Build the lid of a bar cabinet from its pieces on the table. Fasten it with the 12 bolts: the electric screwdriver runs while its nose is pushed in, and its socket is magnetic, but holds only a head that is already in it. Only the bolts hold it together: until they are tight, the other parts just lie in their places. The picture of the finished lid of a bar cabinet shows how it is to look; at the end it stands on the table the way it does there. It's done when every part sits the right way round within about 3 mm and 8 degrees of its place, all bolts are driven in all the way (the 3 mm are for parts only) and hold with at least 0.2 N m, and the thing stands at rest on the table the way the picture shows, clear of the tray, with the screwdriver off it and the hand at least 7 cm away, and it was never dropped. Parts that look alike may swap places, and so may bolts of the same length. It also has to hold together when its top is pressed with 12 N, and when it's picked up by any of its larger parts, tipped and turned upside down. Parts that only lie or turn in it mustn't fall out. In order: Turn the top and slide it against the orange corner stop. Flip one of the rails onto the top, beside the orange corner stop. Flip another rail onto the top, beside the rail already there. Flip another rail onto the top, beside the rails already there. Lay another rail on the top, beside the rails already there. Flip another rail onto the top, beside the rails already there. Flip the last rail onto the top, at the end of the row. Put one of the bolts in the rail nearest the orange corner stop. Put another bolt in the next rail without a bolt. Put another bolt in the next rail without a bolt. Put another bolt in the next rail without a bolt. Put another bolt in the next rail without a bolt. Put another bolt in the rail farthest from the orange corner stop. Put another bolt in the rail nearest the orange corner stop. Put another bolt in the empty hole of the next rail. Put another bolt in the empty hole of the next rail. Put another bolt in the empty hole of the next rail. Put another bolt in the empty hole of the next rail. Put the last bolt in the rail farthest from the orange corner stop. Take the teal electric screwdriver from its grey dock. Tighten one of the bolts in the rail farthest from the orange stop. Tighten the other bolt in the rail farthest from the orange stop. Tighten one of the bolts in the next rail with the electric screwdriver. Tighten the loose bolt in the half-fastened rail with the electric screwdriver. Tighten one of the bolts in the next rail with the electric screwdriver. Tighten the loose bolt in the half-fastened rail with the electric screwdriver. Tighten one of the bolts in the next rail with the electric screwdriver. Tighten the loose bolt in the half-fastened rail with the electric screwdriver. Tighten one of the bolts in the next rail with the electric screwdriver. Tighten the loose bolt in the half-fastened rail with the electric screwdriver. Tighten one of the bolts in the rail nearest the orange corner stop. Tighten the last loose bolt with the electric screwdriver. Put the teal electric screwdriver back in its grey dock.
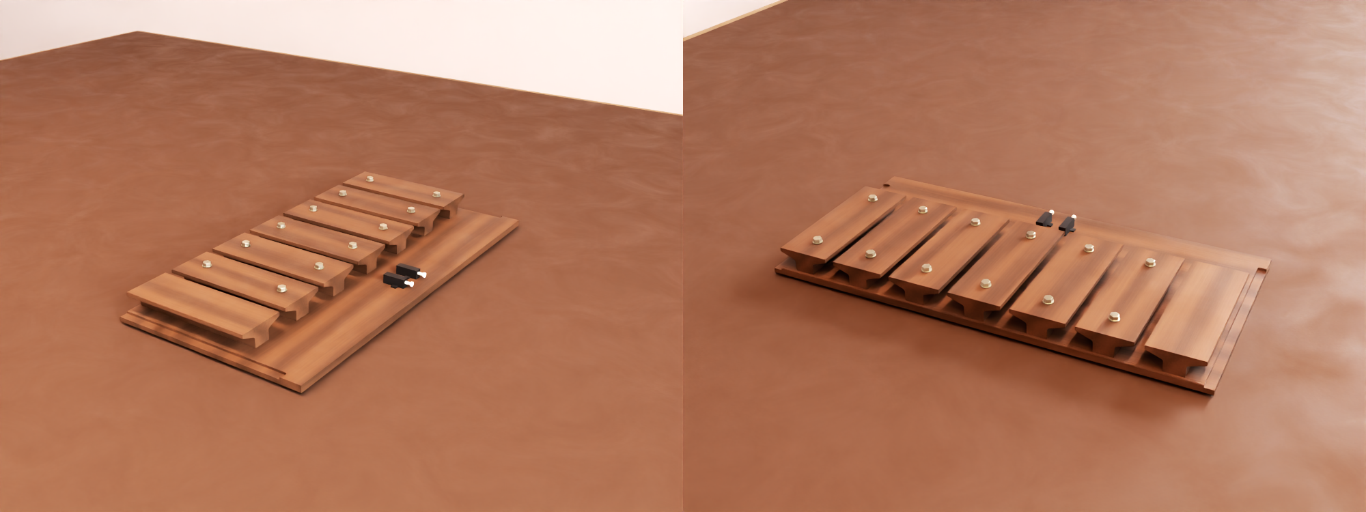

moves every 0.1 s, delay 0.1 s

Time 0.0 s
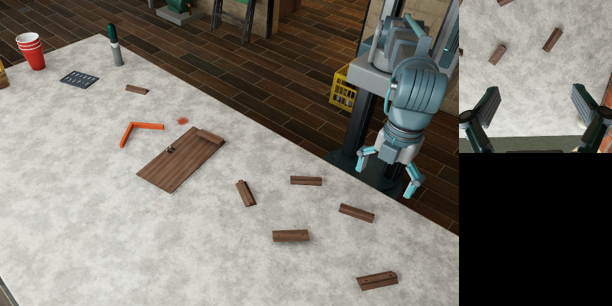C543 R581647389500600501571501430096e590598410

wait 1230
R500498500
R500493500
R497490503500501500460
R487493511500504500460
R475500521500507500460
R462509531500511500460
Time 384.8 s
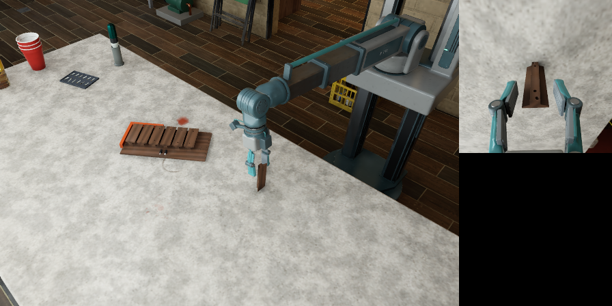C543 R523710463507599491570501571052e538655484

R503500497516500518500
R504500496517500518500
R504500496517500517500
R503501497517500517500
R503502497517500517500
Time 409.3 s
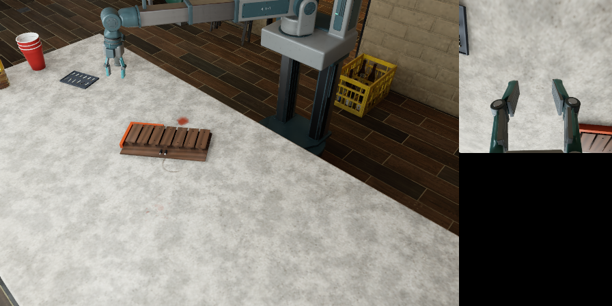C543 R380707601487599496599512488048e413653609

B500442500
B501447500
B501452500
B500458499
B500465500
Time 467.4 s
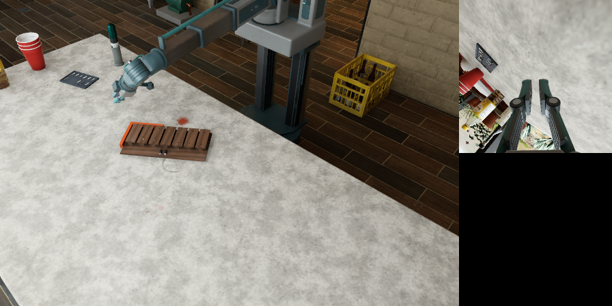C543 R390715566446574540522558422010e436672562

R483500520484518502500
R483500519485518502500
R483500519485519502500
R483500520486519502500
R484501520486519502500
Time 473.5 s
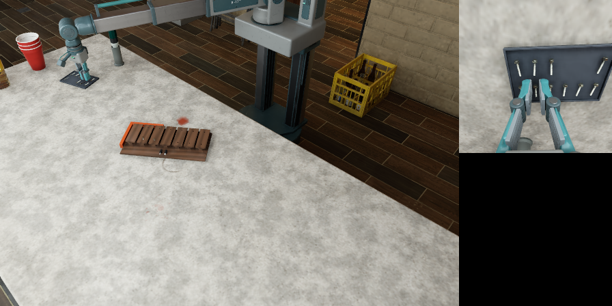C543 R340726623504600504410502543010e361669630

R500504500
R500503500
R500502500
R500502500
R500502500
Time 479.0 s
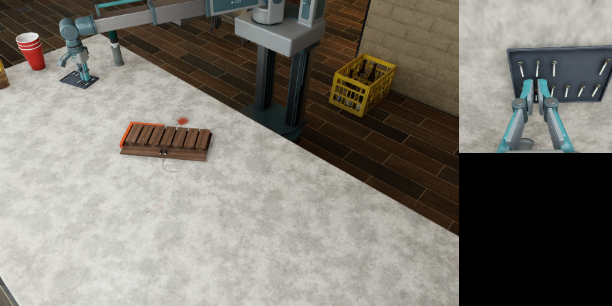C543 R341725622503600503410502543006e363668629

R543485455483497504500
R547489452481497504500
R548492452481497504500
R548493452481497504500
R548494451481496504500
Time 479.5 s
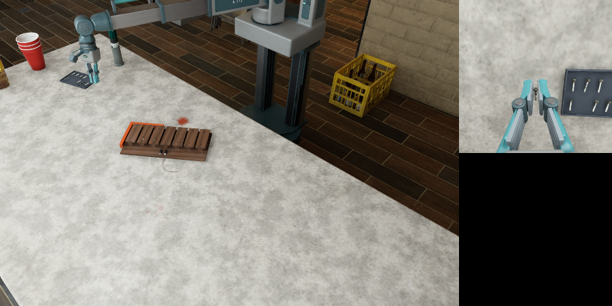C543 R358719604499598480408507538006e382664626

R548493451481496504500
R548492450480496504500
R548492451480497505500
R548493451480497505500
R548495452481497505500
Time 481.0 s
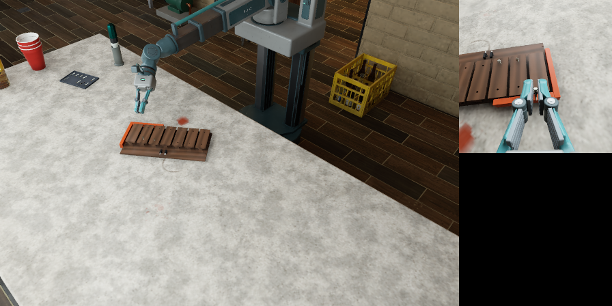C543 R419713542486550414402506519006e445682606

R548501451482499506500
R547503452482499507500
R545507454483499507500
R534511465487499505500
R522515478492500503500
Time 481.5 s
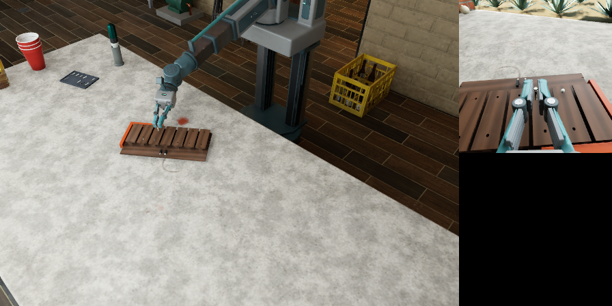C543 R439714522484525404401501517006e463695594

R510513491496500501500
hold
hold
hold
hold
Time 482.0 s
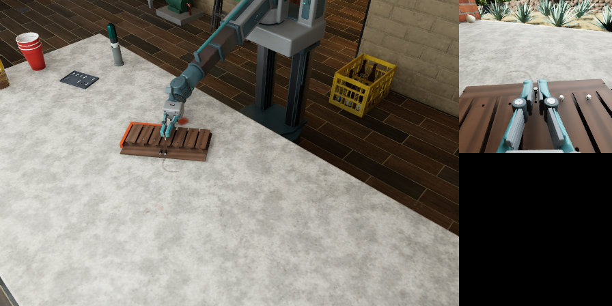C543 R444718516484517403401500516006e468702590

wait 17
R501501499
R501502499501500500500
R501503499502501500500
R500503499
R500503500
R500503500
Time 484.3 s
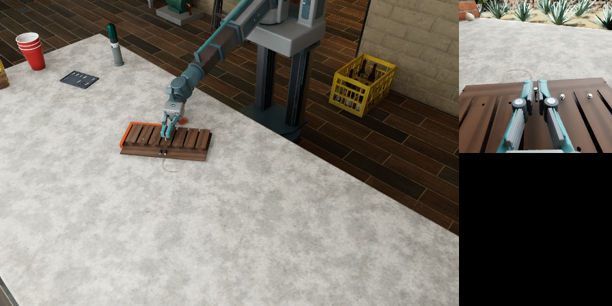C543 R445719516483519403401500517006e468702589

hold
R500502500
R500503500
R500504500
R500505500
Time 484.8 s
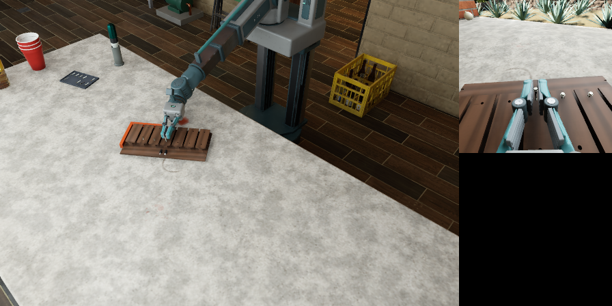C543 R445720516483519403401500517006e468703589

R500505500
R500505500
R500505500
R500504500
R500503500
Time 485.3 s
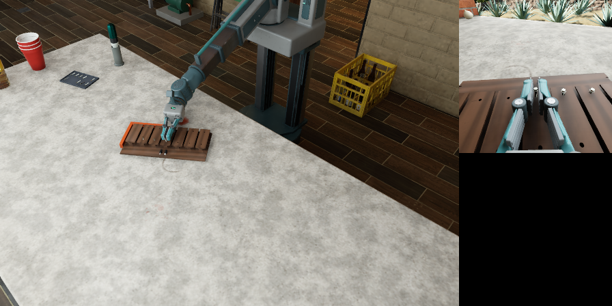C543 R445722516483519403401500517006e468705589

hold
hold
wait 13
R500500500500500500515
R500500500500500500504
hold
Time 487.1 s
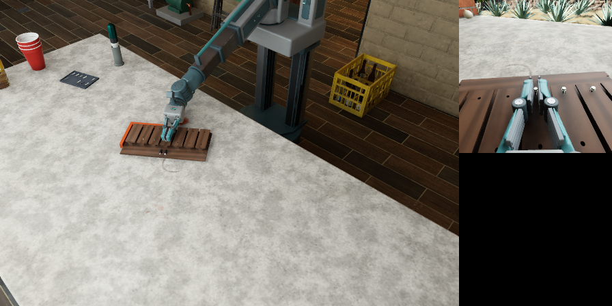C543 R445723516483519403401500517006e468705589

hold
hold
hold
hold
hold
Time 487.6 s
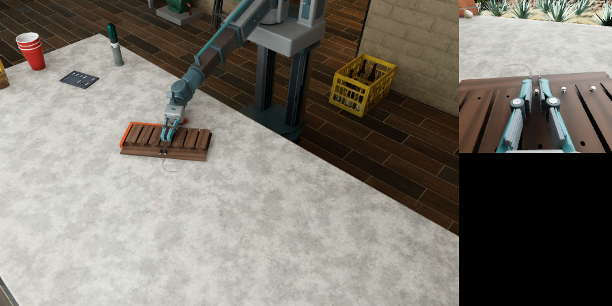C543 R445723516483519403401500517010e468705589

hold
hold
hold
hold
hold
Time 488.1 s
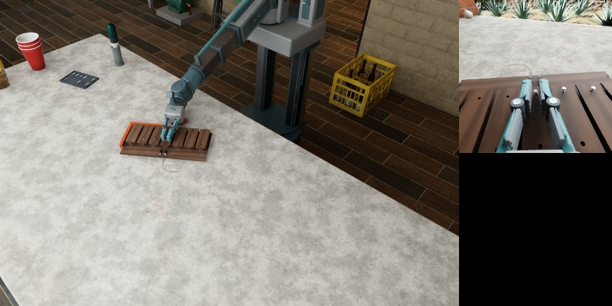C543 R445723516483519403401500517010e468705589

hold
hold
hold
hold
hold
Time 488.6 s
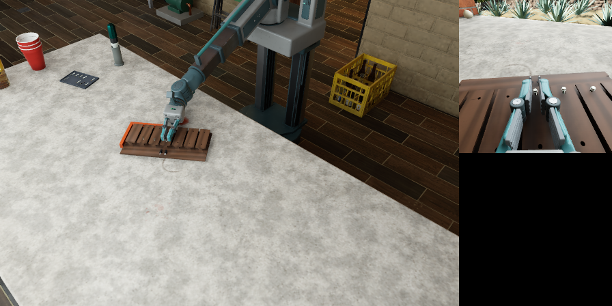C543 R445723516483519403401500517010e468705589

hold
hold
hold
hold
hold
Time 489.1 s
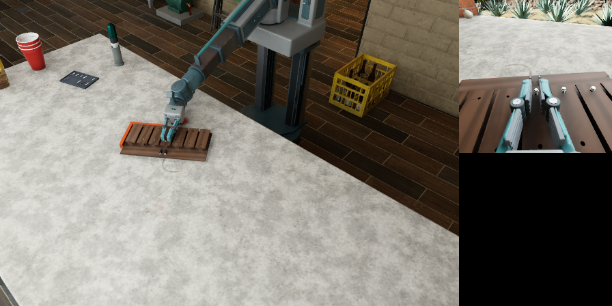C543 R445723516483519403401500517010e468705589

hold
hold
hold
hold
hold
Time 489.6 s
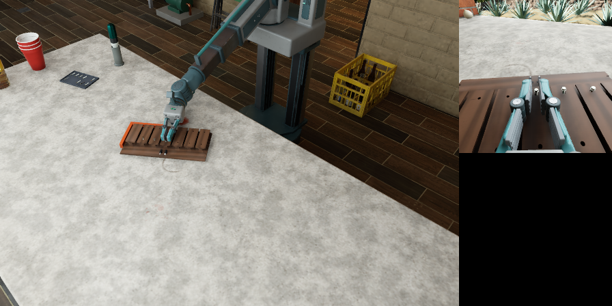C543 R445723516483519403401500517010e468705589

hold
hold
hold
hold
hold
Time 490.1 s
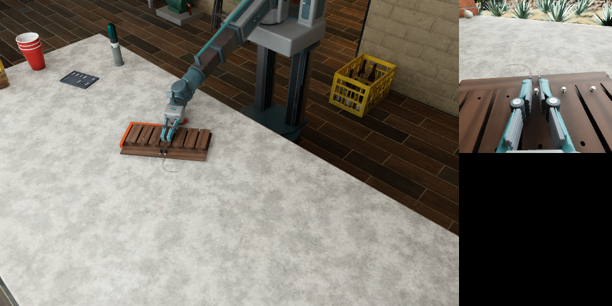C543 R445723516483519403401500517010e468705589

hold
R500499500
R500495500
R499490501
R493485506502500499500
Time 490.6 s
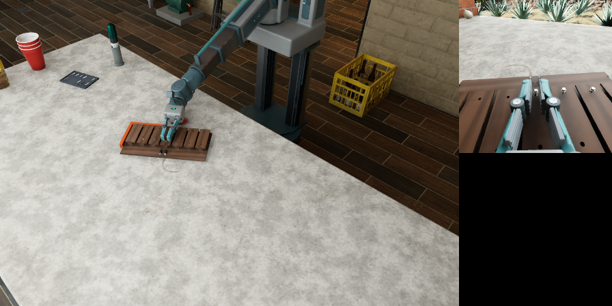C543 R445722516483519403401500517010e468705589

R484483514505500498500
R472485526509500496500
R462489537512501494500
R456492543514501493500
R453495546516502493500
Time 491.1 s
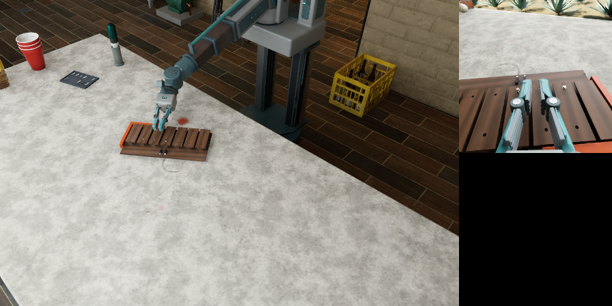C543 R435716525484529406402503518010e461696595

R452496546516502493500
R451498546516502493500
R450499547516502493500
R449500547516502493500
R449500548517503493500
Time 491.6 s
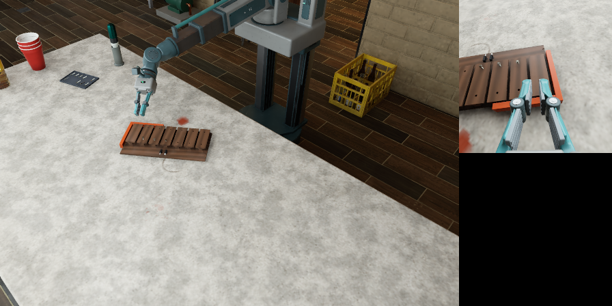C543 R415715544486551415403509521010e443684607

R448499548517503493500
R448499547517503493500
R449499547516503494500
R450501547516503494500
R451502548516503494500
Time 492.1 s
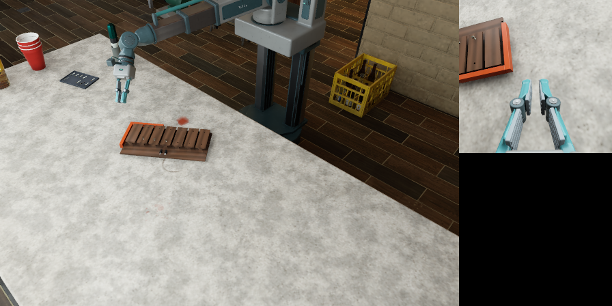C543 R393714564489571430405513527010e422674616

R451503547517503494500
R452503546517504494500
R452502546517504495500
R452503546517504495500
R450503548516504495500
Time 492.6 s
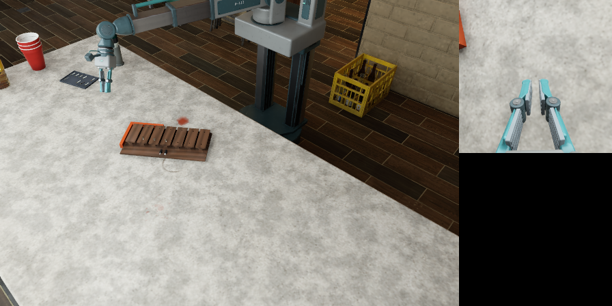C543 R373715584493586449407513535010e401667623

R449504549516504495500
R450504550517504495500
R451504549517504495500
R451505548517504495500
R451505547517504496500
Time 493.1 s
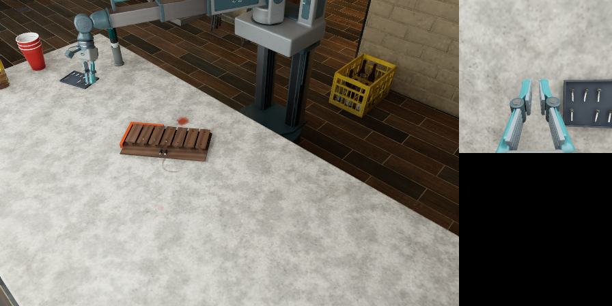C543 R352717604498596471411511543010e378663629

R450506546517504496500
R451507546517504496500
R452510545516504497500
R457513543515504497500
R468515533512503498500
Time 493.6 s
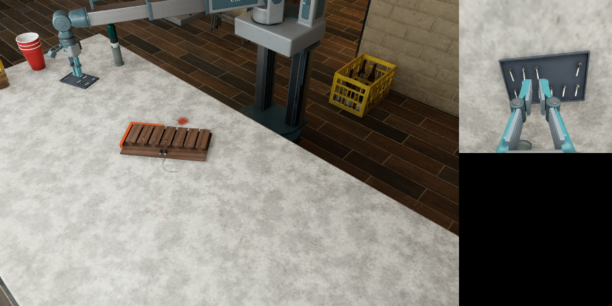C543 R331720623503600494414505550010e355664634

R480515521508502499500
R491511510
R497506504502500500500
hold
hold
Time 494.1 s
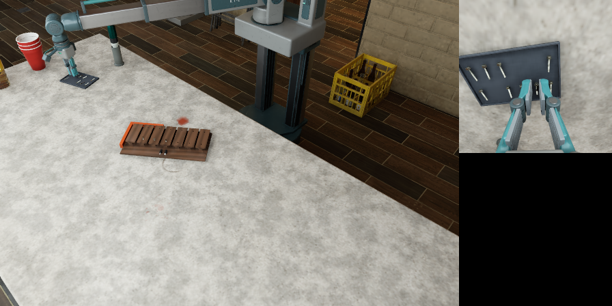C543 R324725631504600504415502553010e346668636

R500500500
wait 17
R500501500
R499503500
R499504500
R499506500
R500506500
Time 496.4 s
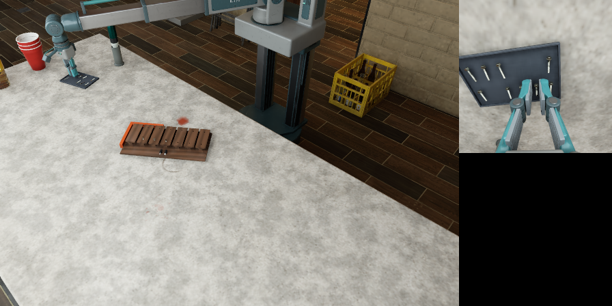C543 R324726631504600504415502553010e345669636

R500505500
R500504499
hold
R500502499
R500502500
